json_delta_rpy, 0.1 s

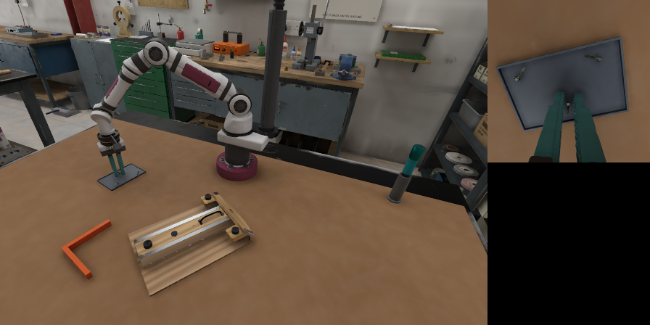R 242 -392 16, -2 -2 -100, 86 -50 0, 12. Camera 785 337 599, -78 -30 -55, -39 92 4

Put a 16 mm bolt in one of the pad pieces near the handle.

{"arm": {"grip": 0.08}}
